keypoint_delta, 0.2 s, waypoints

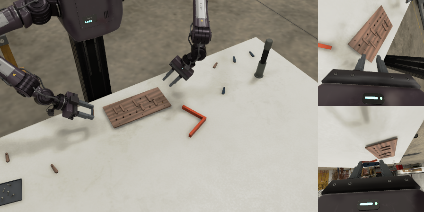R -298 1035 917, 79 60 15, -16 -3 99, 50. L 45 1033 1111, -63 77 -11, -73 -54 42, 32. Base. Camera 1148, 0 74 68, 100 0 0

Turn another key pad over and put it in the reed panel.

R533509523523458513525460494 L486516472461430481442456496
